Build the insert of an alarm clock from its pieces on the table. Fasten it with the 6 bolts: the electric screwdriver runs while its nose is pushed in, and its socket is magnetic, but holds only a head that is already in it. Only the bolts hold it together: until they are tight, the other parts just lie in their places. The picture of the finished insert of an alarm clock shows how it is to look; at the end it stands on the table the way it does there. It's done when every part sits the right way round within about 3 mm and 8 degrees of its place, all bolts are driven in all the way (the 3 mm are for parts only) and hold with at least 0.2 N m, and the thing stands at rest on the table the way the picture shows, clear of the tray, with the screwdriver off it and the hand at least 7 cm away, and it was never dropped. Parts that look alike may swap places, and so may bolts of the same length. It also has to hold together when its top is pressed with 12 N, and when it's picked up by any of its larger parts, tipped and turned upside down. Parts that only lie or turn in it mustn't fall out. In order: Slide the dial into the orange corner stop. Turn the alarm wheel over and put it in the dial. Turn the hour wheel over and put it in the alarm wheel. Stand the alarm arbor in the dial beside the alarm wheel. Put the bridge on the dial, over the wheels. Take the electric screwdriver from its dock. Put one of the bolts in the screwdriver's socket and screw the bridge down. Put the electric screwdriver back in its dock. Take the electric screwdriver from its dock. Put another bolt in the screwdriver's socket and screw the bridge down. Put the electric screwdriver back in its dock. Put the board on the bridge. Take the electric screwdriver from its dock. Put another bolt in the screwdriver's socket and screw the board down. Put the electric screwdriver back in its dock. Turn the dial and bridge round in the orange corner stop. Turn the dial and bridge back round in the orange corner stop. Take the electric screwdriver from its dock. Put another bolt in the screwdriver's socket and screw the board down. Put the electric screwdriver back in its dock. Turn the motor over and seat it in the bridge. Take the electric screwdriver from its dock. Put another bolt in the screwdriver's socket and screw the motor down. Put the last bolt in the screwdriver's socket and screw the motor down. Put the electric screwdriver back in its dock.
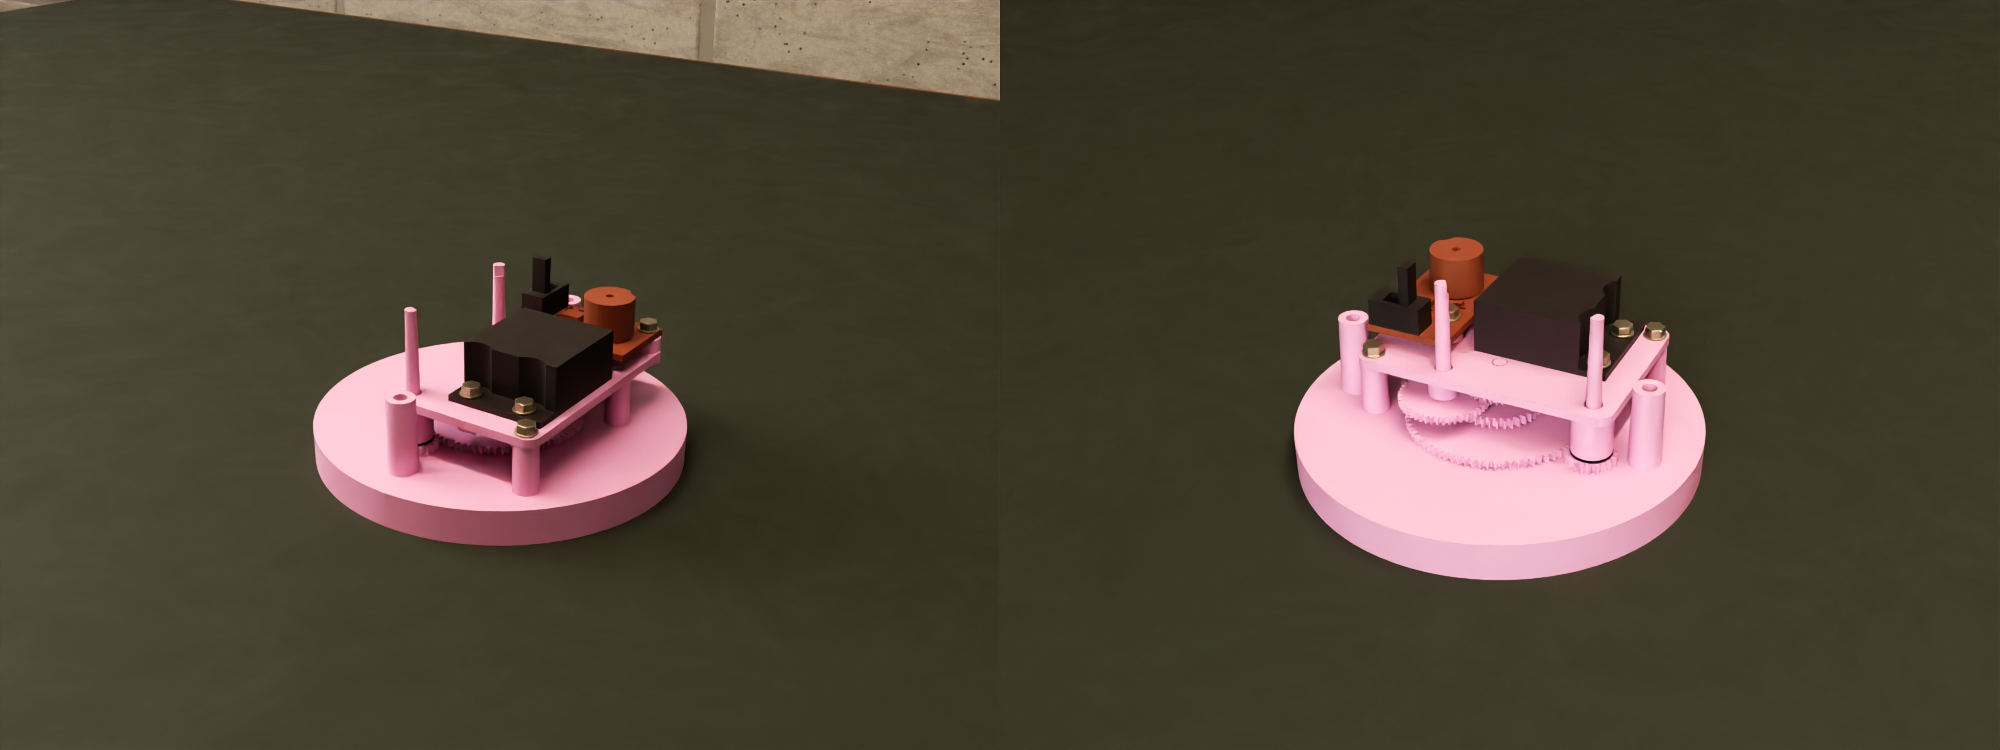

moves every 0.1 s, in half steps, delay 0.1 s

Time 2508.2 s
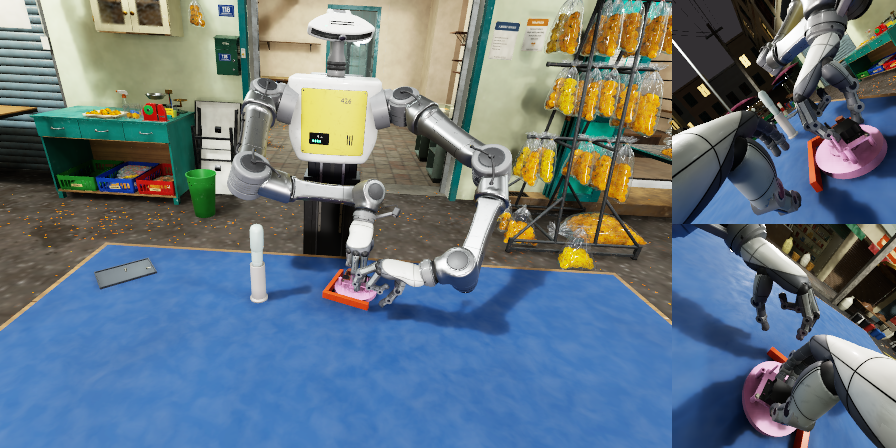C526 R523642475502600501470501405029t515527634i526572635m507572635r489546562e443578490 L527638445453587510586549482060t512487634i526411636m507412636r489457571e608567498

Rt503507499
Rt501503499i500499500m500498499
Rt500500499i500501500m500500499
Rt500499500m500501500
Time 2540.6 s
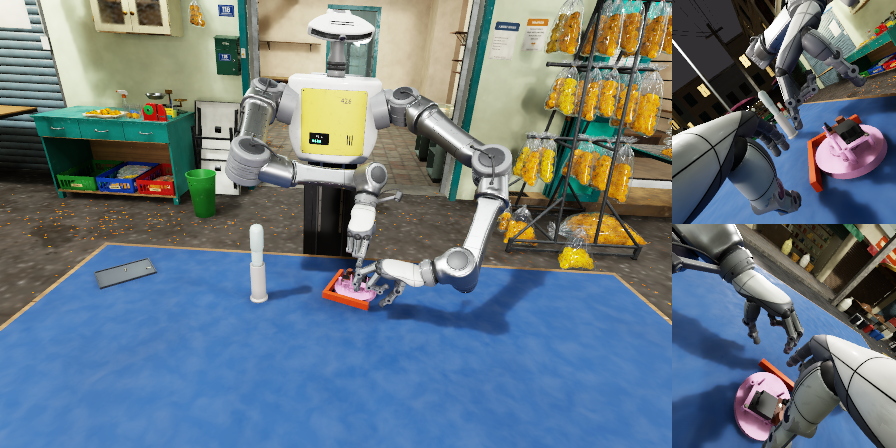C526 R523630474502600501470501405074t509490633i517612634m506547580r489544571e444567485 L527638445453587510586549482060t512487634i526411636m507412636r489457571e608567498

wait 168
Lt500501501i500498501m500499500r500500501
Lt499508501i500490501m500494500r500502510
Lt497516501i499484501m500486501r499495535
Lt497519499i499484500m499480500r498460556
Lt498515498i499486498m499482499r500431547
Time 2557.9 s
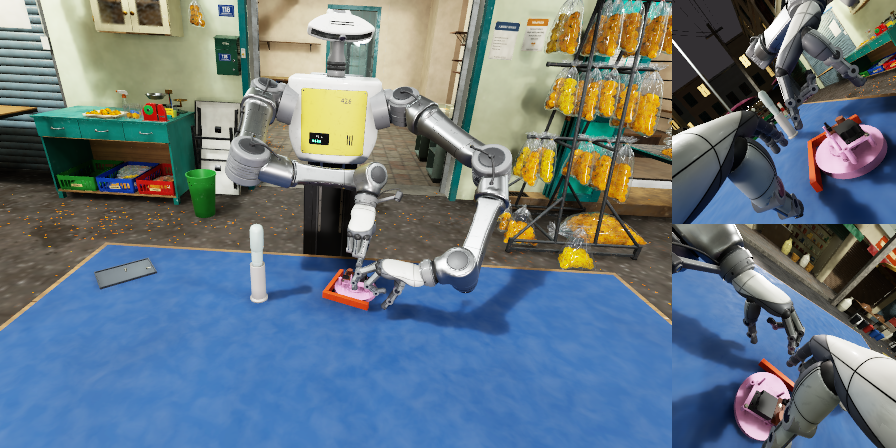C526 R523630474502600501470501405074t509490633i517612634m506547580r489544571e444567485 L527638445453587510586549482083t510499635i525398637m507402636r488457595e608567498

Lr501445525
Lr501466503
Lr500488498
hold
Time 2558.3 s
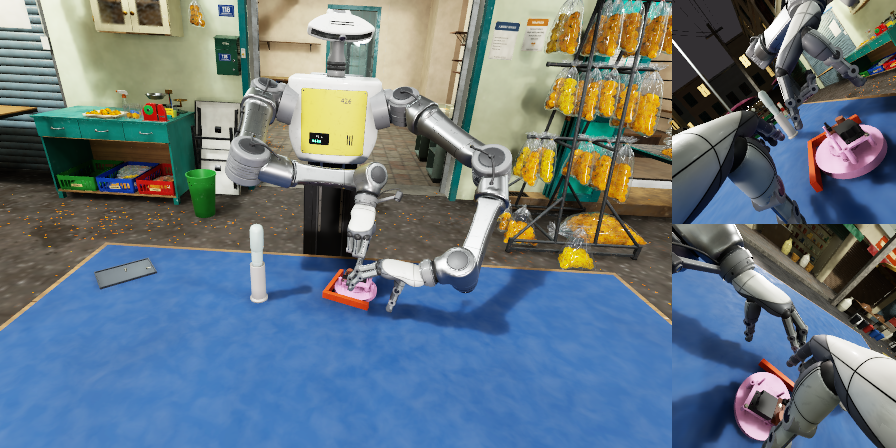C526 R523630474502600501470501405074t509490633i517612634m506547580r489544571e444567485 L527638445453587510586549482104t509510633i525388635m506387635r489392633e608567498

R499496502t501505501i500494501 Lr500497499
R506488499499500494500t501508501i499490501
R516476494498500489500t502511501i500489501
R529456486497502481500t502511500i500490500
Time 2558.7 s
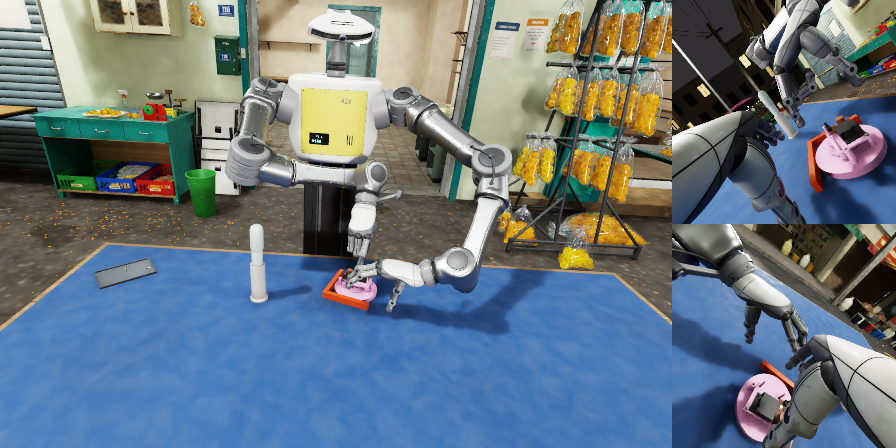C526 R524628474505600500470502405064t510496634i516604635m506547580r489544571e444566485 L527638445453587510586549482104t509510633i525387635m506387635r489387631e608567498

R540440481495502472500t502510499i500490498e495484497
R546428476491504467500t502510496i500489494
R542424471491506467500t502510493i499490491
R528424461492508465500t503510490i500490490e481488496
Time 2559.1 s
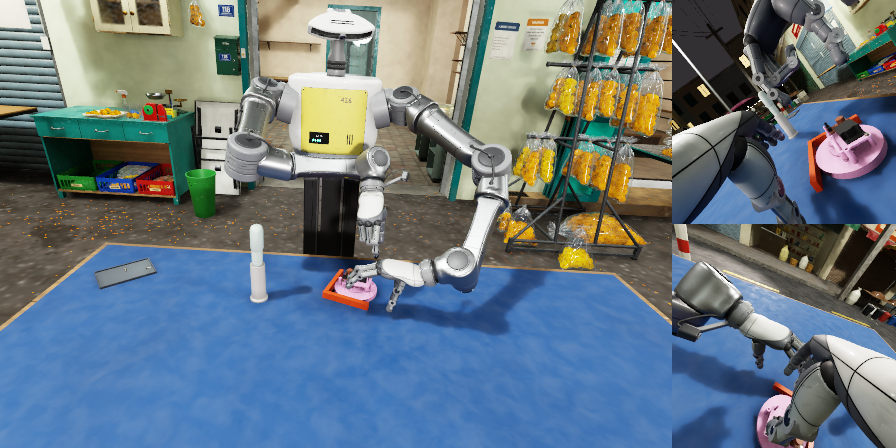C526 R534615469525597496468504405042t512510632i516590632m506547580r489544571e443564485 L527638445453587510586549482104t509510633i525387635m506387635r489387631e608567498

R512422452491510464500t502510492i500491494
R498422447490514466500t502510495i501490497
R486426446490516469500t501508498i501490499e462492498
R467430445491518471500i501489500
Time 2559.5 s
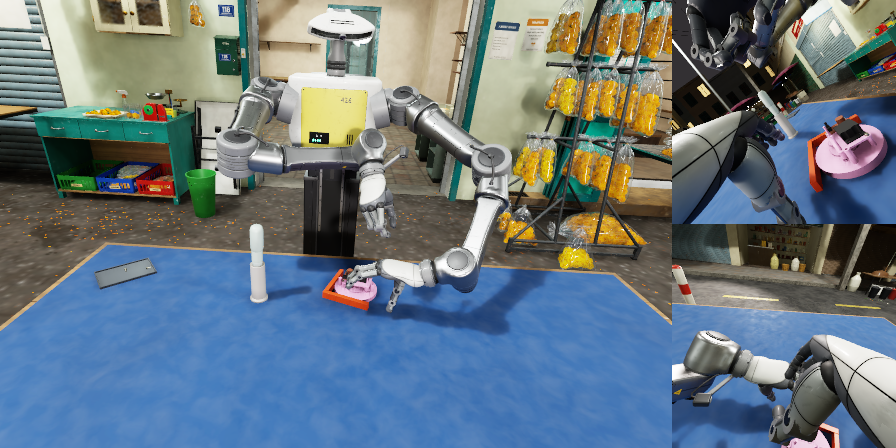C526 R538598458547587487461507408024t515523622i517577624m506547580r489544571e438561484 L527638445453587510586549482104t509510633i525387635m506387635r489387631e608567498

R454434443491520474500i501489500
R444444444492524477500t501503500i501493500
R439452445492526477500t501505500i501495500e451500507
R431462449494524481500t501508500i500496500
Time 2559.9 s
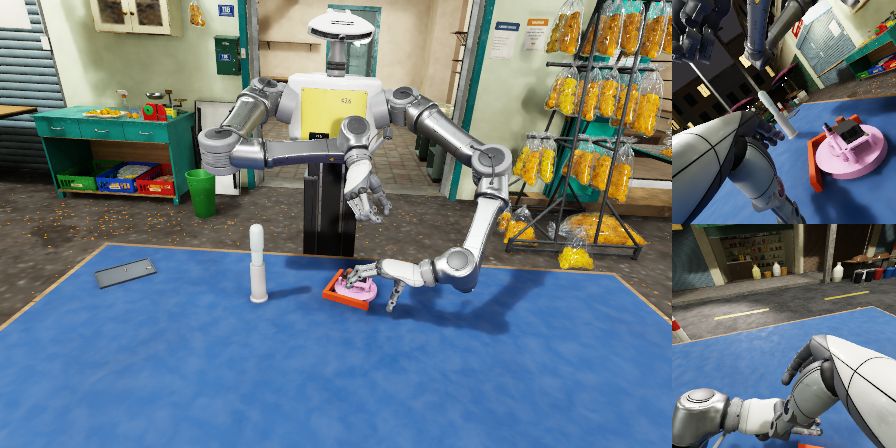C526 R528585444559576473448510415014t516527622i518566624m506547580r489544571e428560484 L527638445453587510586549482104t509510633i525387635m506387635r489387631e608567499

R422470451494524484500t502510500i500497500
R416480453495526487500t500501500i500497499e446506514
R412486455496526488500t500503499i501494498m500500497r500500497
R411488460497526490500t500502499i501494498
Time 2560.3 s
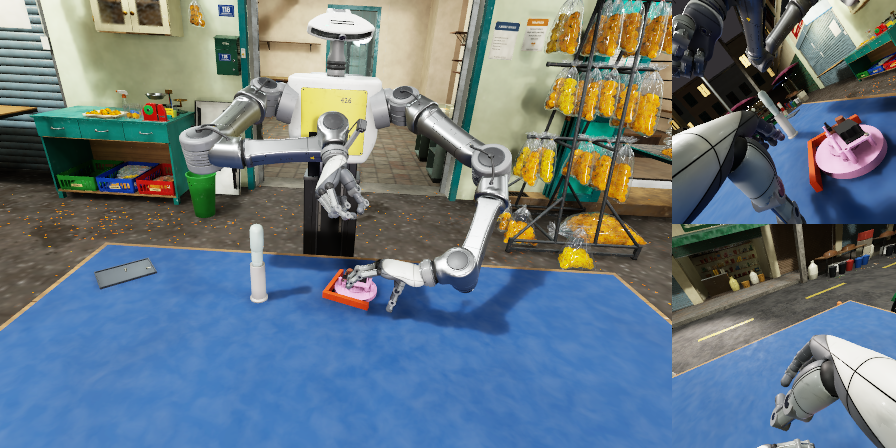C526 R511579433561568459435515426005t517534622i519564624m506547580r489544571e416561487 L527638445453587510586549482104t509510633i525387635m506387635r489387631e608567499

R406496466499526492500t500504499m500500496r500500497e450508519
R403504474500526493500m500500497r500500497
R399514481502526494500t500502500m500500497r500500497e446512525 L498494503498500499500
R399518483501526496500m500500497r500500497 L491482506496502499500
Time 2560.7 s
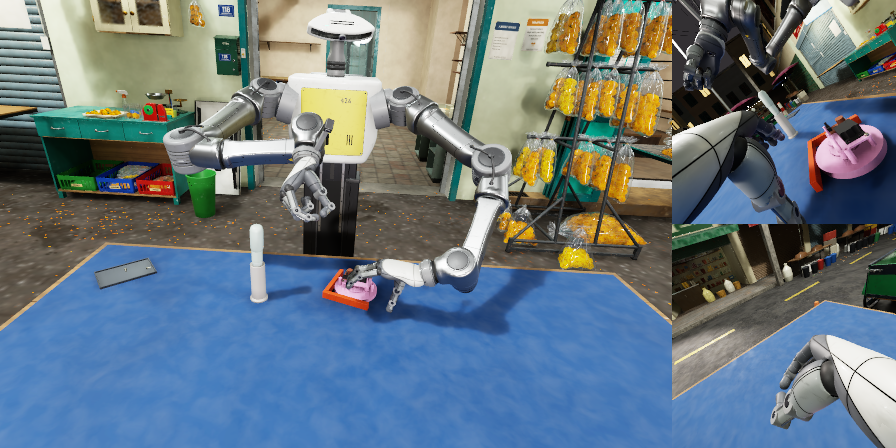C526 R491579425557564448423519439000t518537621i520558622m507547575r489544567e404563491 L527638445453587510586548482104t509510633i525387635m506387635r489387631e608567499

R401520484502526497500t500501501i499505502m500500506r500500505 L483466507494502501500
R406524488502524497500e465538532 L473444510492502501500
R405526492504524498500r500500505 L466424513487502501500
R404530501506526499500 L459408517482504502500
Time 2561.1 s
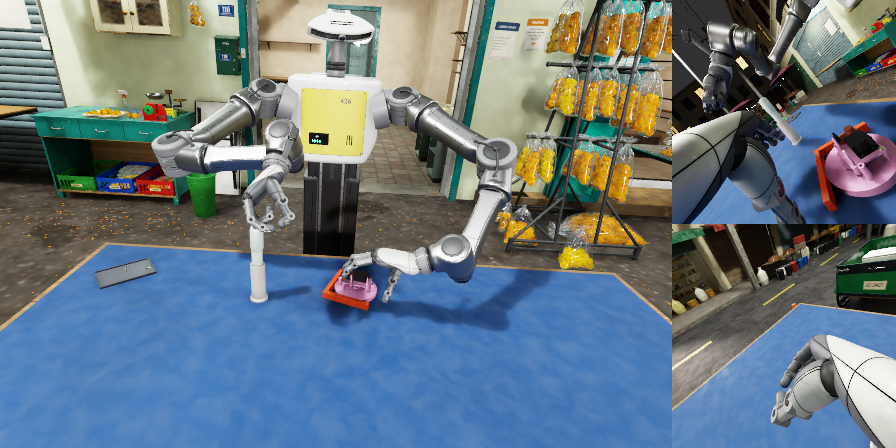C526 R470584421548564440414523455000t518538622i519563624m507546579r489544571e393568498 L523629446453588506585547478104t509510633i525387635m506387635r489387631e611563499

R407530508506526499500 L456404521482504502500
R409534515506524499500e463514532 L455402522483504503500
R411534519507524500500 L455402522483504503500
R411536523509524501500 L456406525483504503500e502450497
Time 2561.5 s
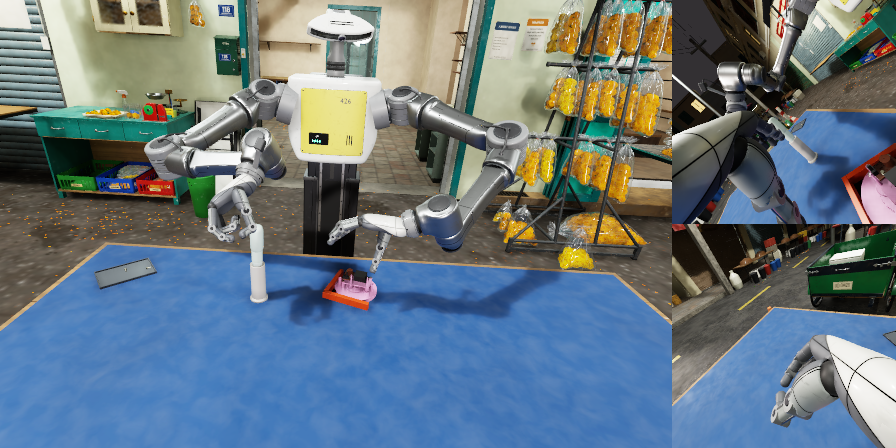C526 R449592422537566435407525472000t518538622i519564624m507547580r489544571e384572506 L513608450452588495584545470104t509510633i525387635m506387635r489387631e616551500

R411538526509522501500 L457408526482504505500
R413542530509522501500 L460410526482504505500
R417546532509522501500e466516535 L458416525482504505500
R420544537510522502500 L451428522481504503500
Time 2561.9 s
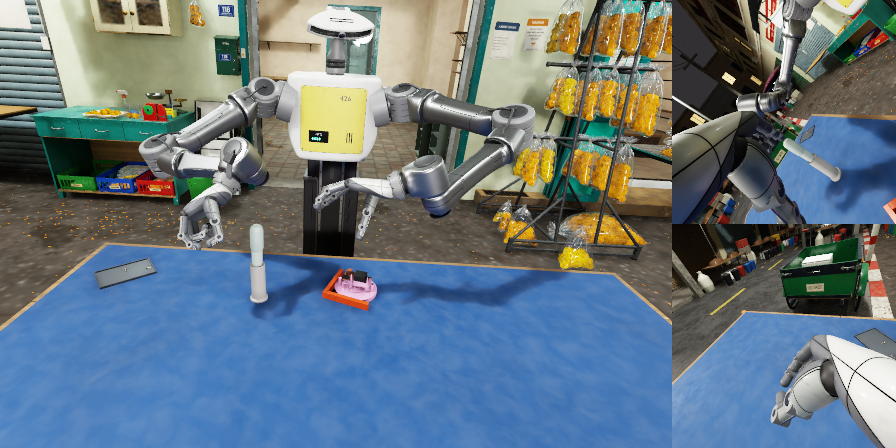C526 R430601428526571434404526490000t518539622i519564624m507547580r489544571e376574515 L504588454450585485583541462104t509510633i525387635m506387635r489387631e617540500

R421544543510522502500 L442442523476504503500
R426540546510522502500e471504538 L436462529472504505500
R430544551512520504500 L430484534469502505500
R432544552512520504500 L430498534467502506500
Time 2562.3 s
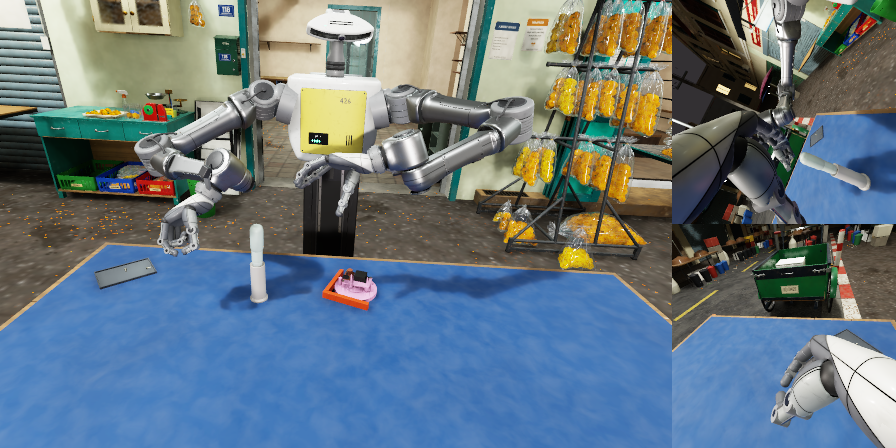C526 R412611437515576436403525507000t518539622i519564624m507547580r489544571e368577524 L491578459448580470581535452104t509510633i525387635m506387635r489387631e614535498

R431544554513520502500e475502539 L431502532464502506500
R431542554513520502500 L435504533464500506500
R433540558515520503500 L440504534464498506500
R436540563515520503500e487520542 L441502532465496505500
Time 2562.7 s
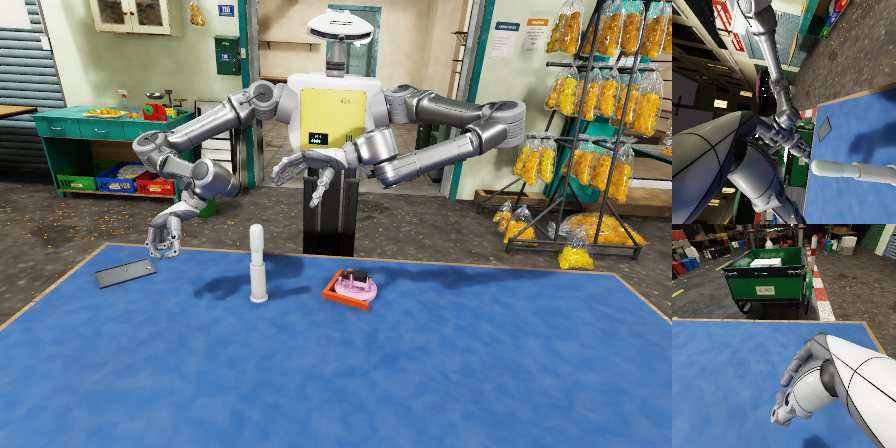C526 R397621449505582443405522524000t518539622i519564624m507547580r489544571e362577534 L476578465445567451579524444104t509510633i525387635m506387635r489387631e607536493

R441538566515520503500e492528546 L443500529465494505500
R445540571517518504500e492528546 L450500526465492505500
R448540574517518504500e493526549 L457502523466492503500
R451538578517518504500e493524551 L463508521466490503500e438482476
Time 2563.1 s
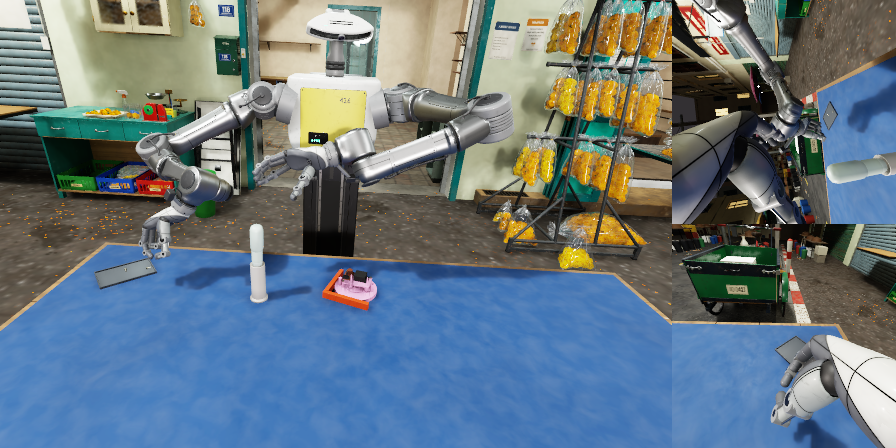C526 R383630464496588452409517539000t518539622i519564624m507547580r489544571e358581545 L463578470446550432582512444104t509510633i525387635m506387635r489387631e596532487

R449536579517518504500e493522551 L469518517467488501500
R453538577517520504500 L476542513470486501500
R456538569515518503500e497520542 L481564509470484501500
R462530559513514502500 L491586509471482499500
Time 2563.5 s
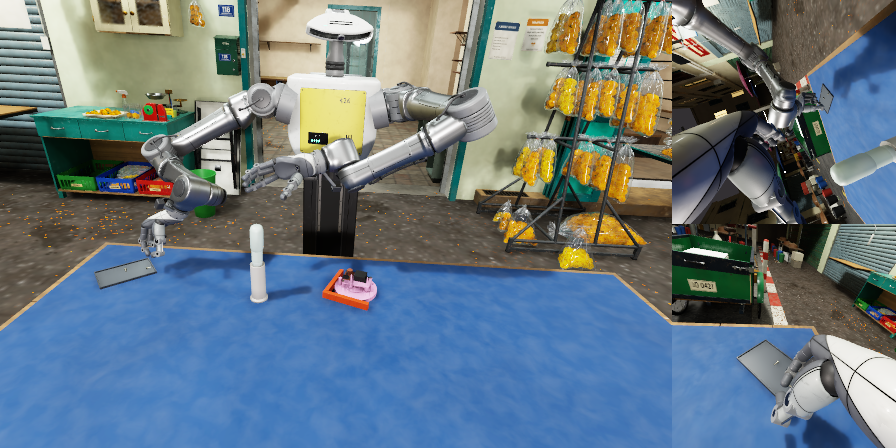C526 R372639480488593464415510553000t518539622i519564624m507547580r489544571e356585557 L457584472452532418587501450104t509510633i525387635m506387635r489387631e582530482

R470520547510510502500 L501596508472482498500e444590490
R482508529506506502500e500502514 L508600506475480497500
R494500513 L510594502478478497500
L509574504481480496500
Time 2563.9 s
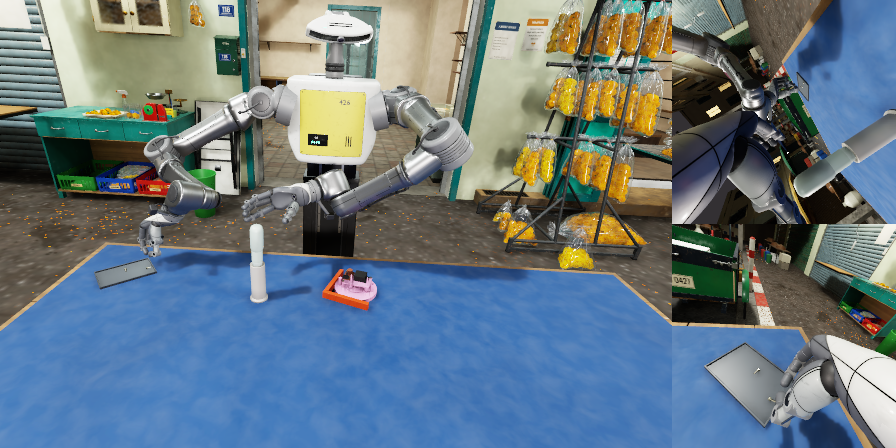C526 R366643489485594471419506558000t518539622i519564624m507547580r489544571e355587564 L457603472465515408593491463104t509510633i525387635m506387635r489387631e570548480

L508560506485484497500
L505532503492492497500
L503512502497496498500
L503502502
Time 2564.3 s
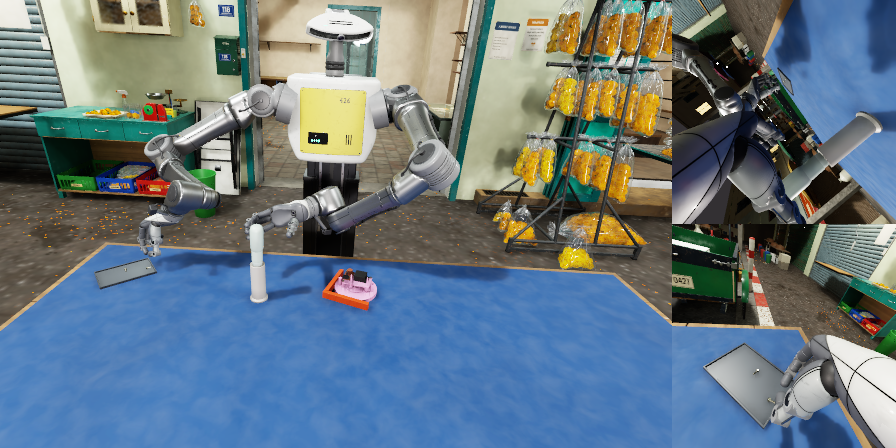C526 R366643489485595471419505558000t518539622i519564624m507547580r489544571e355587564 L458614473474507404595486473104t509510633i525387635m506387635r489387631e565563482

L503500502500500500500
hold
hold
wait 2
L500498503
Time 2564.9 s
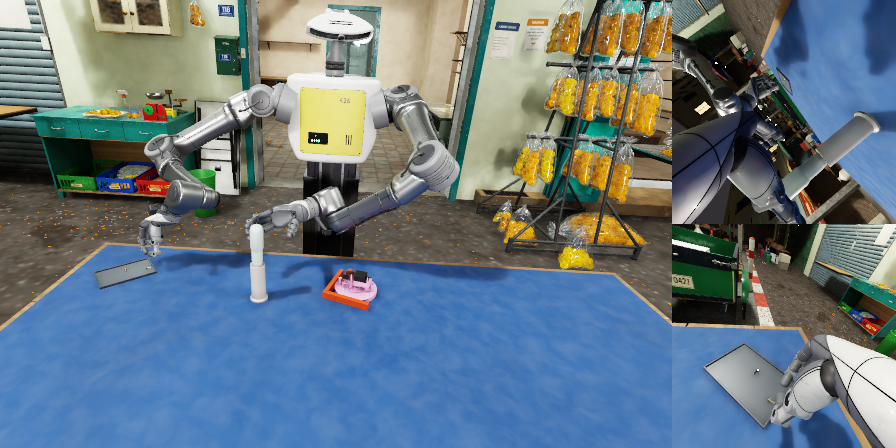C526 R366643489485595471419505558000t518539622i519564624m507547580r489544571e355587564 L458614473474507404595486474104t509510633i525387635m506387635r489387631e565563482

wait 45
L502498501
L500500493e494492498
L497502481
L492504465
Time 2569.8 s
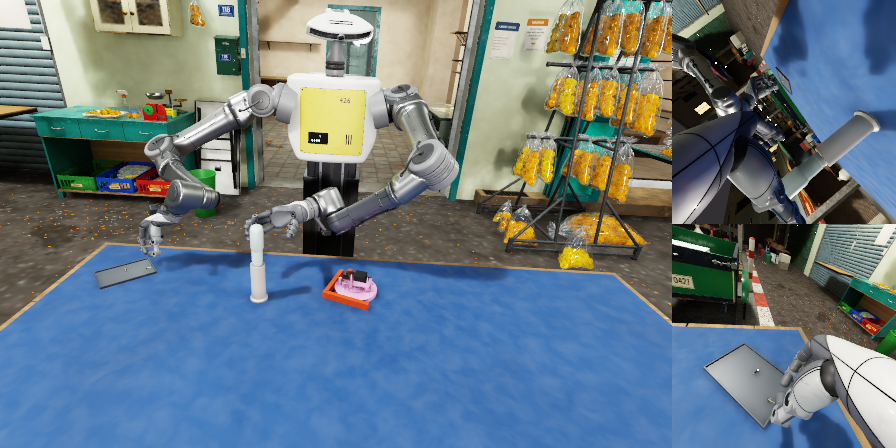C526 R366643489485595471419505558000t518539622i519564624m507547580r489544571e355587564 L458614471474506404595486474104t509510633i525387635m506387635r489387631e564563482

L488502450
L487500442e493486495
L484500440
L485502441e490490498
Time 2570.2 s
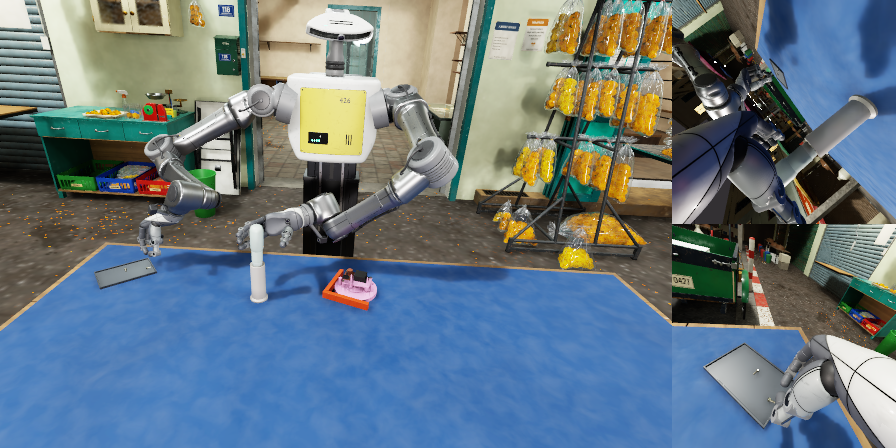C526 R366643489485595471419505558000t518539622i519564624m507547580r489544571e355587564 L455615460474506404595486474104t509510633i525387635m506387635r489387631e564561481

L489504443500500503500
L490502452e490496498
L492502463
L492498473
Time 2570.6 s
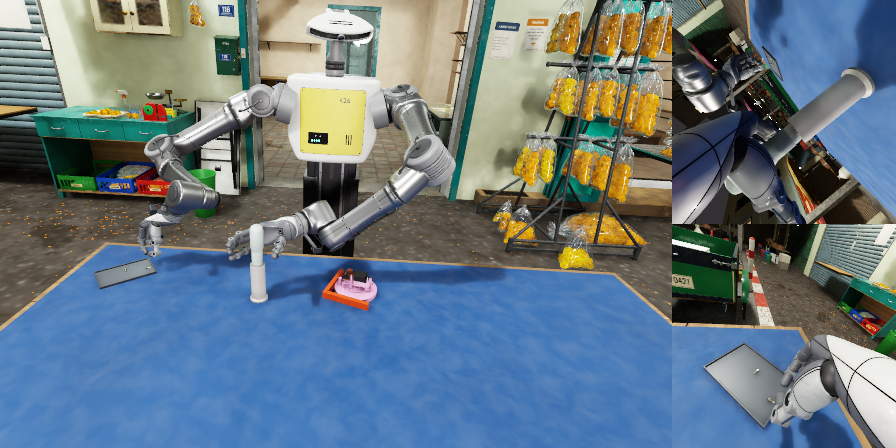C526 R366643489485595471419505558000t518539622i519564624m507547580r489544571e355587564 L452616448474506404596487474104t509510633i525387635m506387635r489387631e561560481

L497496481
L498498486
L498498489
L500498493
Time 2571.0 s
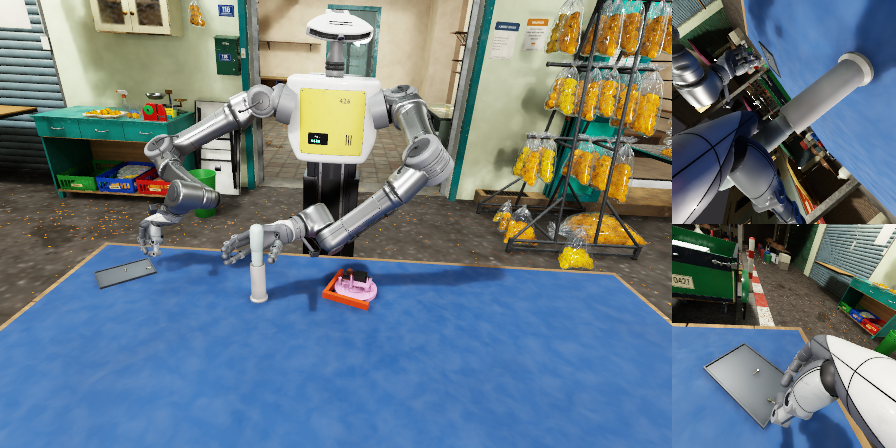C526 R366643489485595471419505558000t518539622i519564624m507547580r489544571e355587564 L450617444474506404596487474104t509510633i525387635m506387635r489387631e560559481

hold
L502498501
hold
hold
L502498501
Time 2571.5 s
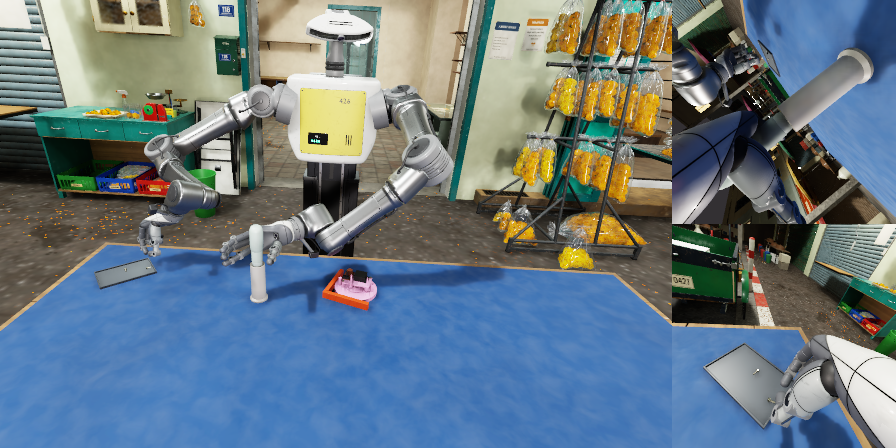C526 R366643489485595471419505558000t518539622i519564624m507547580r489544571e355587564 L450617443474506404596487474104t509510633i525387635m506387635r489387631e560560481

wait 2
Li499500500m500506500r500501500
Li497500500m499530495r499519501
Li494500500m499556474r499551488
Li493500500m500554455r500566457
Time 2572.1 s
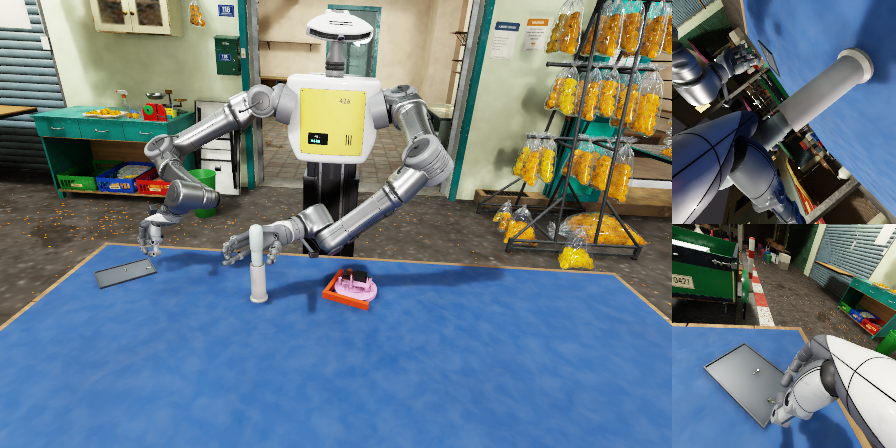C526 R366643489485595471419505558000t518539622i519564624m507547580r489544571e355587564 L450617443474506404596487474097t509510633i523387635m505407633r488399632e560560481

Lm502533453r501546445
Lr502518458
Lr501501480
Lm500500495r501500489
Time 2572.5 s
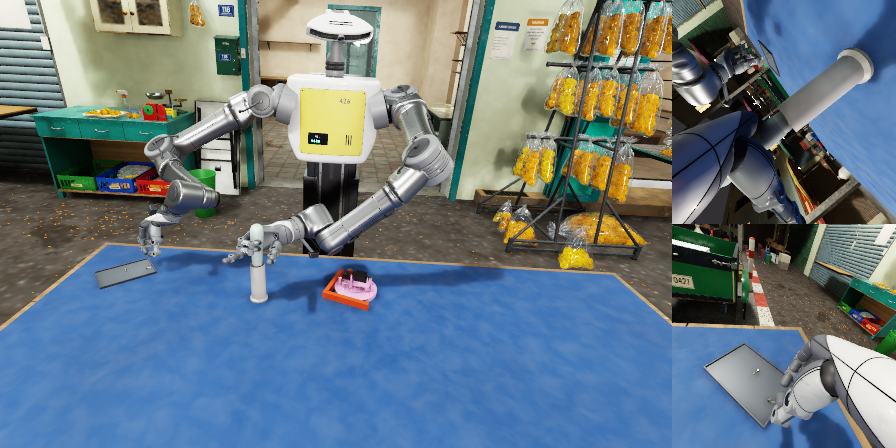C526 R366643489485595471419505558000t518539622i519564624m507547580r489544571e355587564 L450617443474506404596487474073t509510633i517389635m506453584r489458581e560560481

Lm500500495r500498491
Lt501496501i500503501r500498491
Lt501493501i500505501m500499497r500498492
hold
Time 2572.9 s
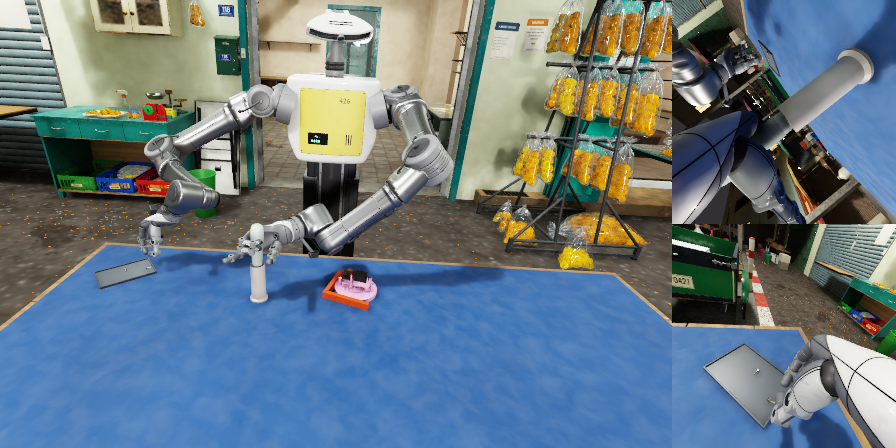C526 R366643489485595471419505558000t518539622i519564624m507547580r489544571e355587564 L450617443474507404596487474069t509508634i517391635m506454583r489459578e560560481

Lt501496500i500504500
Lt501497500i500504500
Lt501497500
Lt501496500i500504500
Lt501496500
Lt501496500i500503500
Lt501496500i500503500
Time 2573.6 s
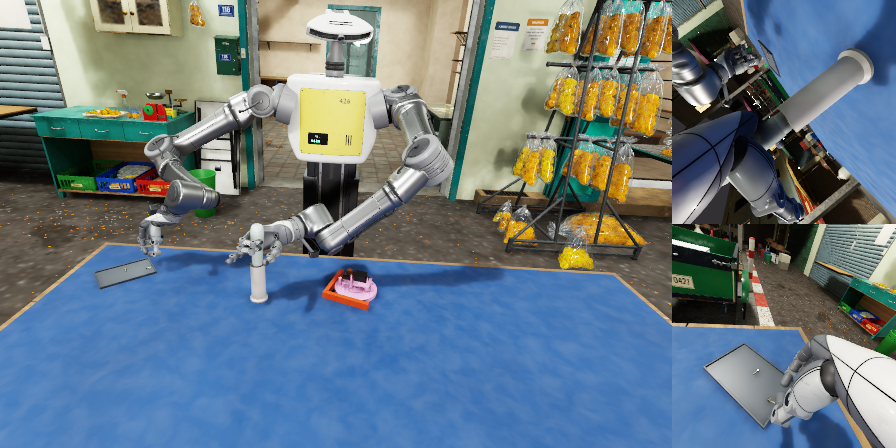C526 R366643489485595471419505558000t518539622i519564624m507547580r489544571e355587564 L450617443474507404596487474054t511498634i517400636m506454583r489459578e560560481

Lt501496500i500503500
Lt501496500i500503500
Lt501496500i500503500
Lt501496500i500503500
Lt501496500i500503500
Lt501496500i500503500
Li499503500
Lt500497500i499503500
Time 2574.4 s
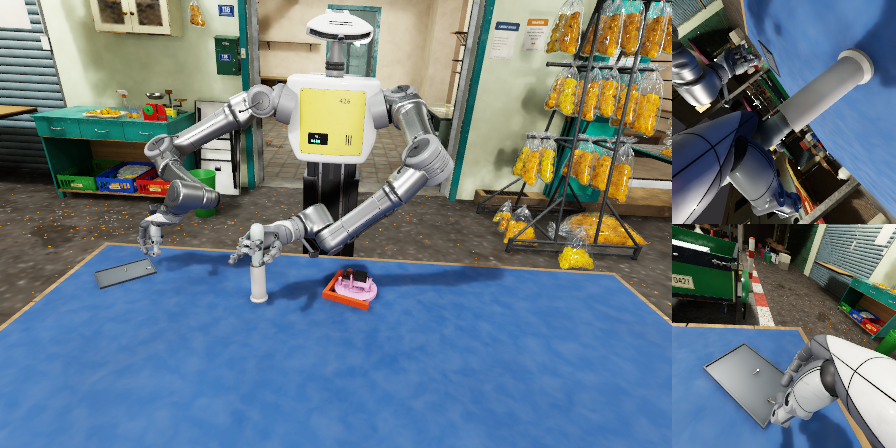C526 R366643489485595471419505558000t518539622i519564624m507547580r489544571e355587564 L450617443474507404596487474041t512488634i517408636m506454583r489459578e560560481

Lt501497500i500503500
Li500503500
Lt500498500i500504500
Li500504500
Lt500499500i500504500
Lt500498500i500505500
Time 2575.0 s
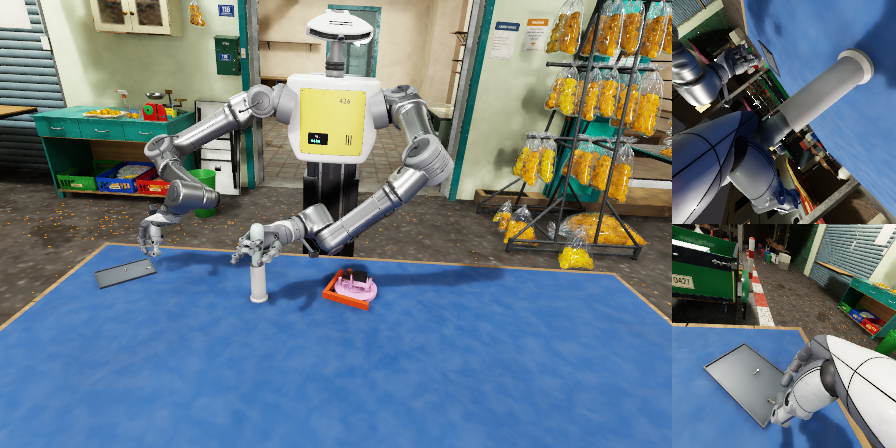C526 R366643489485595471419505558000t518539622i519564624m507547580r489544571e355587564 L450617443474507404596487474035t513485634i516413636m506454583r489459578e560560481

Li500505500
Lt500498500i500506499
Lt501497500i500506499
Li500506500
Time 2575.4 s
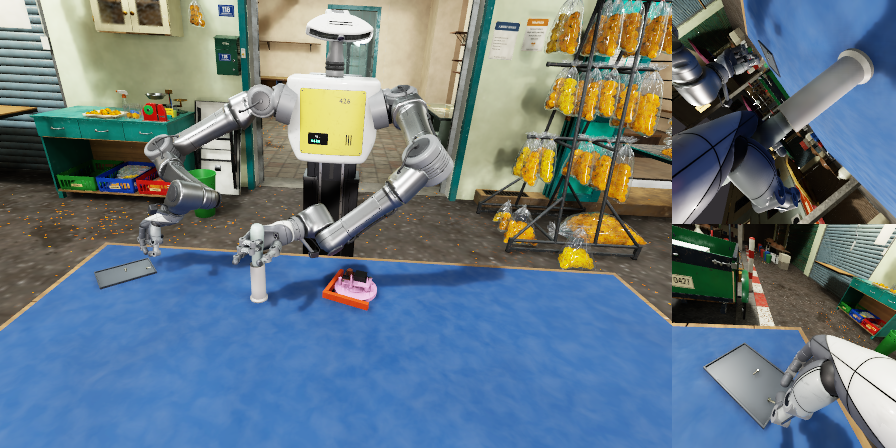C526 R366643489485595471419505558000t518539622i519564624m507547580r489544571e355587564 L450617443474507404596487474031t513483634i516419636m506454583r489459578e560560481

Lt501496500
Lt501496500i500504500
Lt501496500i500506500
Lt501496500
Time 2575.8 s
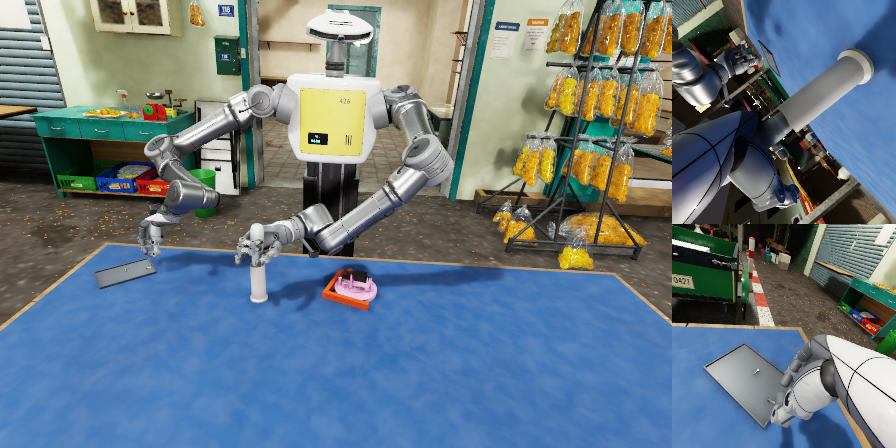C526 R366643489485595471419505558000t518539622i519564624m507547580r489544571e355587564 L450617443474507404596487474024t514479634i517424636m506454583r489459578e560560481

Lt501496500i500502500
Lt501496500i500498499
Lt500496500
Lt500496500i499498500
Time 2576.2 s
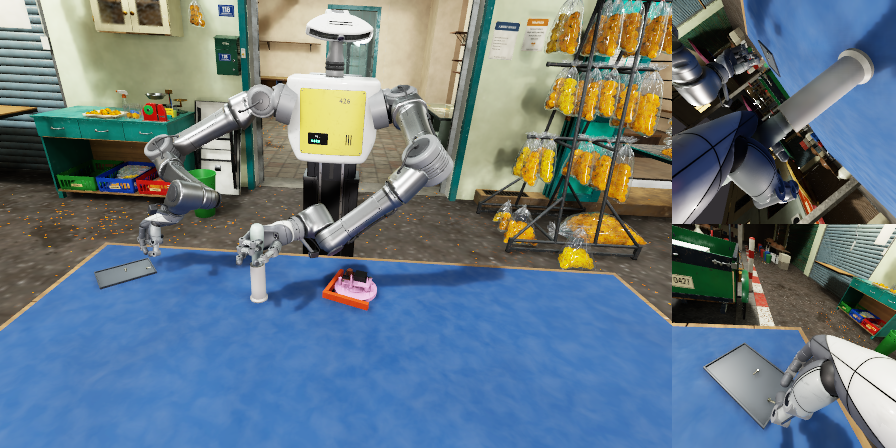C526 R366643489485595471419505558000t518539622i519564624m507547580r489544571e355587564 L450617443474507404596487474017t515474634i517428635m506454583r489459578e560560481

Lt500496500i499498500
Lt500496500i499498500
Lt501496500i500498500
hold
